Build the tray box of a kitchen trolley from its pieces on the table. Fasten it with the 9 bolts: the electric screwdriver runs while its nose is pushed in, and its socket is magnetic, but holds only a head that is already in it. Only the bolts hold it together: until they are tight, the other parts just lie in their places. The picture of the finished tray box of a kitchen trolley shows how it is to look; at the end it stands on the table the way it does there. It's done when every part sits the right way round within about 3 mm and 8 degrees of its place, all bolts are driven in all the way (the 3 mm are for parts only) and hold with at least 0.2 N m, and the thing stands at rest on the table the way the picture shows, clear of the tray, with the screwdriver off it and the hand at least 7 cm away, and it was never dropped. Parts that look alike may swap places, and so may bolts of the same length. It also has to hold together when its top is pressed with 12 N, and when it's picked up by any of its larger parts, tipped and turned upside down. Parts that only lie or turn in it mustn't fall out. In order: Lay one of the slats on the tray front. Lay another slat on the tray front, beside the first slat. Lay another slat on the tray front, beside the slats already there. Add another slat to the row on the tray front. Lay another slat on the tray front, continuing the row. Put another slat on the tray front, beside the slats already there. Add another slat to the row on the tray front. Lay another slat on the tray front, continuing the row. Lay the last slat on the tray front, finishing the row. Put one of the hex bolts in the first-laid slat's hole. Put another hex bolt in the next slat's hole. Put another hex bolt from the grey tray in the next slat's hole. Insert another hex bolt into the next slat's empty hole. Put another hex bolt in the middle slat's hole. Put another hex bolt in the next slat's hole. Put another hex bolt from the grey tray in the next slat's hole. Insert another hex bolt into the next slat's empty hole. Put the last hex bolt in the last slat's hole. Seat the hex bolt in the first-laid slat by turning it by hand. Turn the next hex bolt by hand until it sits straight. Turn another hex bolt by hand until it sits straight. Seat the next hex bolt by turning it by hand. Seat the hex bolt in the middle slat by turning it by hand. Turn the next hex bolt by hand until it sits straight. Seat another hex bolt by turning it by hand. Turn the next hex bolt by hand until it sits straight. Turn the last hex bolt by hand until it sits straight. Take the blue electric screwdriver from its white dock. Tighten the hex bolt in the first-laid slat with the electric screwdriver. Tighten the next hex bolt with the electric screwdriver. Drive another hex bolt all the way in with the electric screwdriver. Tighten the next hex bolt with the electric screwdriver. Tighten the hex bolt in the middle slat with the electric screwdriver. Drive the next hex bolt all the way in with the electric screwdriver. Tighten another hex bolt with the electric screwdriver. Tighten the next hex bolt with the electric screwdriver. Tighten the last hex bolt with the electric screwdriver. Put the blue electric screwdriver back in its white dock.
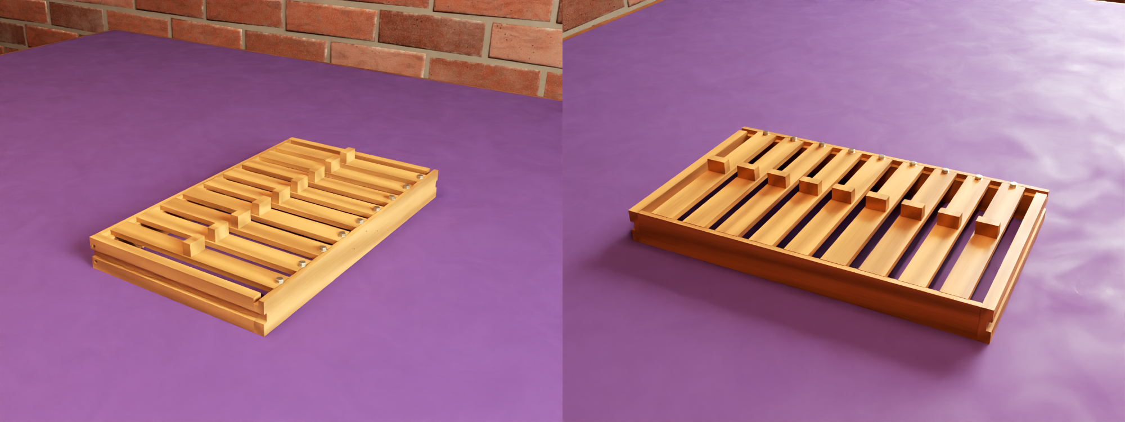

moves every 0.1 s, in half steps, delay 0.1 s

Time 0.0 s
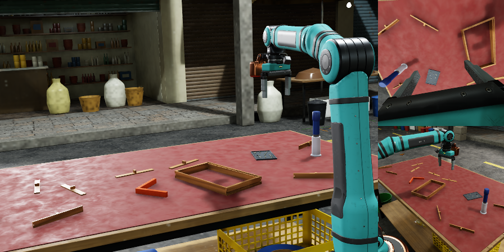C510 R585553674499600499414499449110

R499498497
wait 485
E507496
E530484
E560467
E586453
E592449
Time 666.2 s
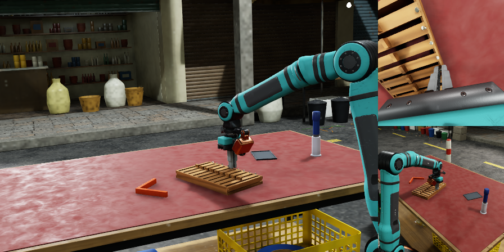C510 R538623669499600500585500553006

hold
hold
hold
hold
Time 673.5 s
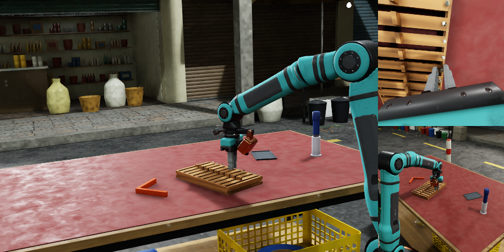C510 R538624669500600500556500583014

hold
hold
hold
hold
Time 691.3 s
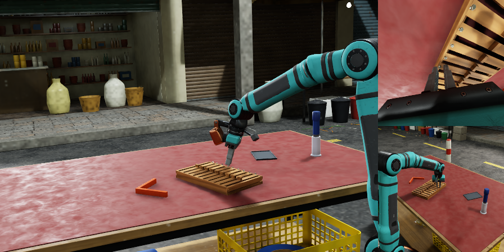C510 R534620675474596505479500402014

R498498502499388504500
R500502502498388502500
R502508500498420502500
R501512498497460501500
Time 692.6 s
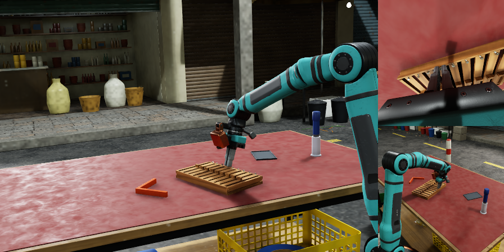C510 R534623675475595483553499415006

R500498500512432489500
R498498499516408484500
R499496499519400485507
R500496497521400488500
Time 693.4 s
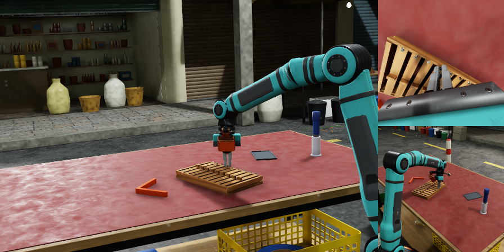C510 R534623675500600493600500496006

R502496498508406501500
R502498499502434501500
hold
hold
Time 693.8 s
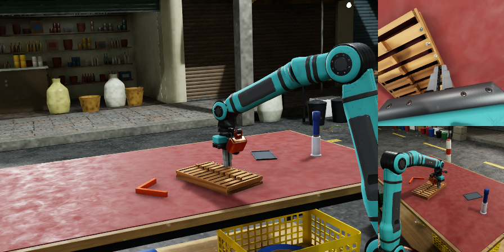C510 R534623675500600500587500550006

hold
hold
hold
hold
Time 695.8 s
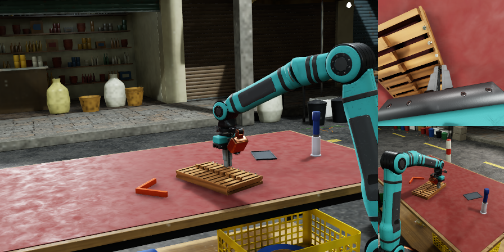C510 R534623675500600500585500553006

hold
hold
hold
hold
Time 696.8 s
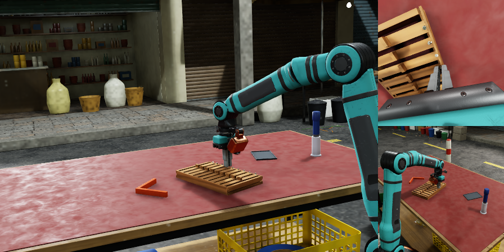C510 R534623675500600500585500553006

hold
hold
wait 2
R502496501
R502498501
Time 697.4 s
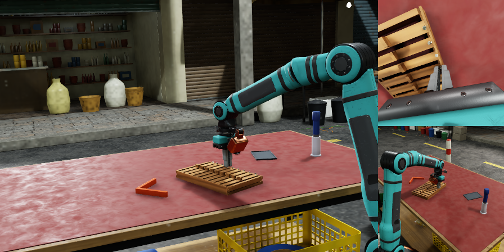C510 R534623675500600500585500553006

hold
R501502498
R501502498500512500500
R501502498500552500500
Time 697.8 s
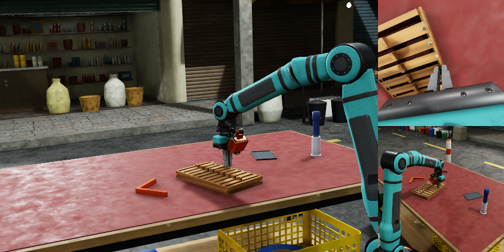C510 R534623675500600500585500553006

R501500498500594500500
R498500499502620501500
R499500498501628502500
R500500498502632502500
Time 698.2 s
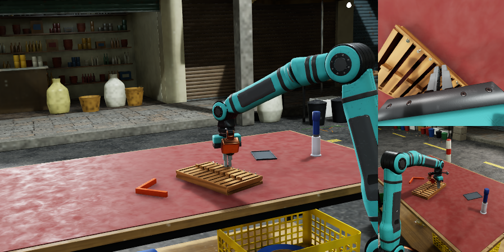C510 R534623675501600500600499500006

R500500500500634502500
R500500500501634502500
R498500501501634502500
R500498500501634501500
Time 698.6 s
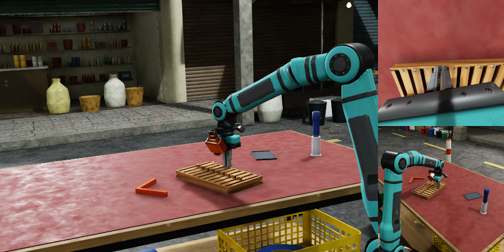C510 R533623675501600500567499426006

R500498500502634501500
R502498501501634503500
R502498500502634502500
R502498500502634502500
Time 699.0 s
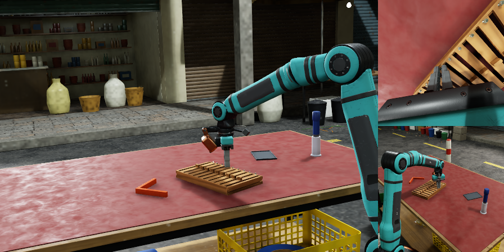C510 R533623675500600499490499400006

R502498500500634500500
R502498499500634500500
R502498499500634500500
R503498500501634501500
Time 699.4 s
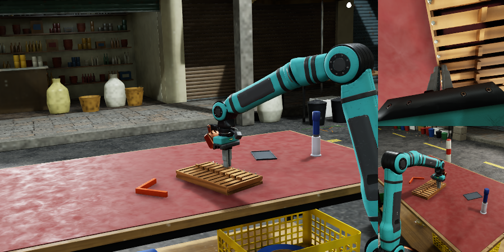C510 R533623675500600499420500441006

R503498499502634501500
R503498499502634501500
R502498500500634500500
R502498500500634500500
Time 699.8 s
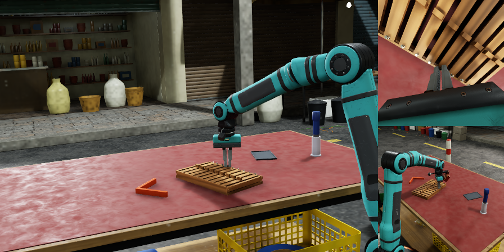C510 R534623675500600500402500520006

R502498499501634502500
R502498499501632502500
R501496499501630501500
R501496498500630500500
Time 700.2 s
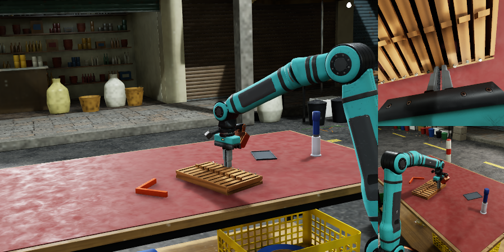C510 R534623675499600500449500586006

R501496498500628500500
R503498497500628500500
R502496496500626502500
R502496498500596502500
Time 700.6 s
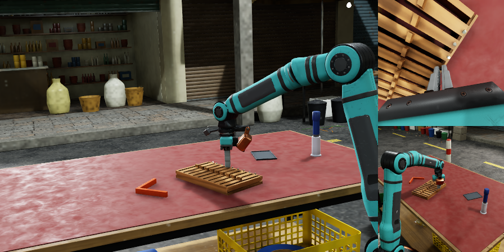C510 R534623675500600501526499597006

R502496499498552501515
R502498499498518501507
hold
R502498499500500500500
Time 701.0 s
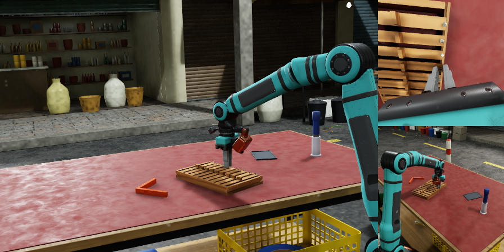C510 R534623675500600500556500583013

hold
hold
hold
hold
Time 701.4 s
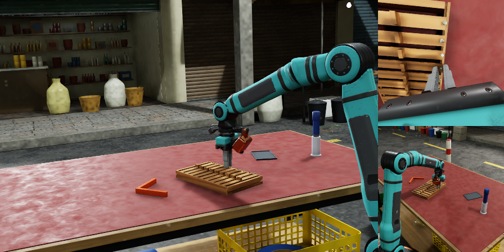C510 R534623675500600500556500583013

hold
hold
hold
hold
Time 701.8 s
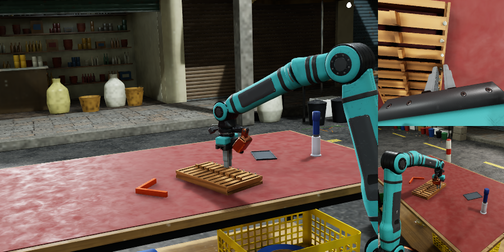C510 R534623675500600500556500583013

hold
hold
hold
hold
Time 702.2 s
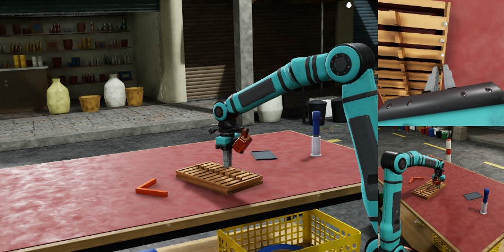C510 R534623675500600500556500583013

hold
hold
hold
hold
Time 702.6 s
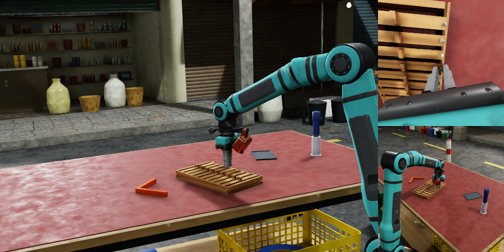C510 R534623675500600500556500583013

hold
hold
hold
hold
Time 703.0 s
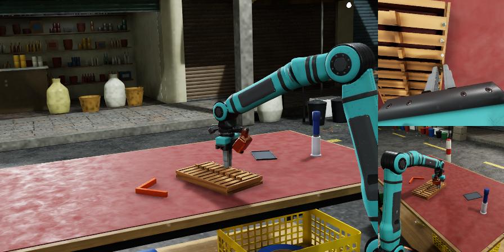C510 R534623675500600500556500583013

hold
hold
hold
hold
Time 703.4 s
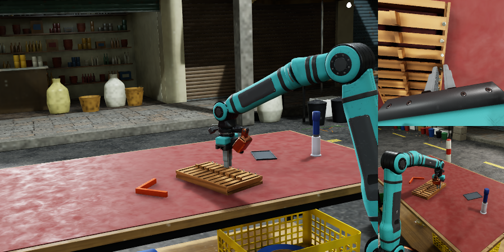C510 R534623675500600500556500583013

hold
hold
hold
hold
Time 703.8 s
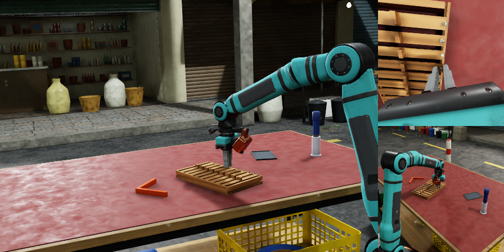C510 R534623675500600500556500583013

hold
hold
hold
hold
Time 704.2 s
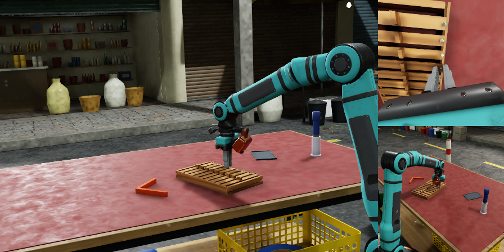C510 R534623675500600500556500583013

hold
hold
hold
hold
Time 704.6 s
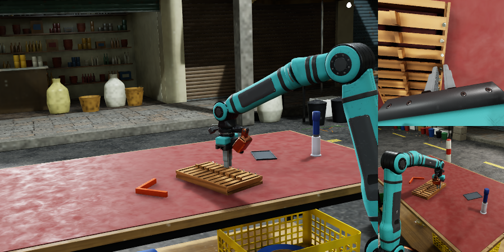C510 R534623675500600500556500583013

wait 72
R502496499
R502490499
R502484499500490500500
R502482499500450500500
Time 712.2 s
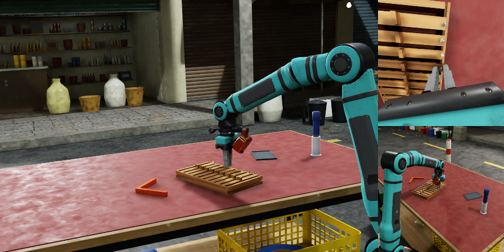C510 R534623675500600500556500583013

R500484500500406500500
R501490502501378497500
R501494502501370496500
R498498502501368496500
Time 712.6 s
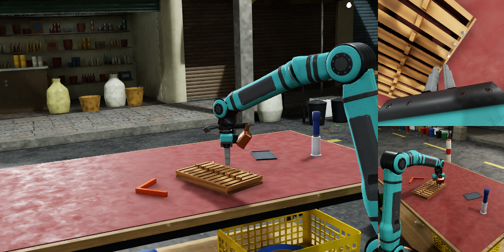C510 R534620675500600500503500600013

R498498502500368494500
R497498503504368495500
R498496504505368496500
R496496505505368497500
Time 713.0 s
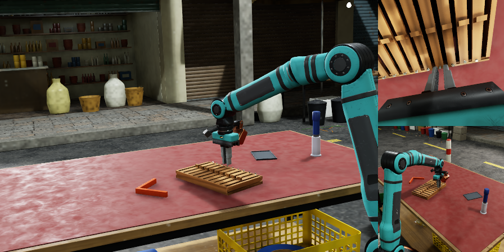C510 R533621676502600502429500570013

R497496505506370498500
R496498506508372498500
R498498507508374500500
R496496506508376501500
